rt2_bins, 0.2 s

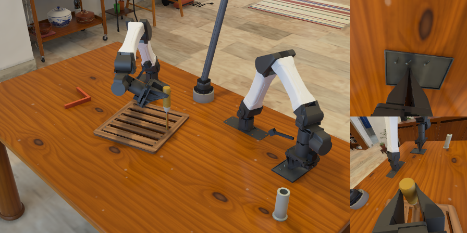R 318 93 192, -47 78 -42, 86 52 1, 31. L 166 586 15, 0 -1 -100, -99 13 0, 1. Camera 1321 1198 1026, -58 -61 -54, -72 69 -2

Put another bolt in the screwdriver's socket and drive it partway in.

0 128 128 128 128 128 128 183 128 128 128 128 128 128 255
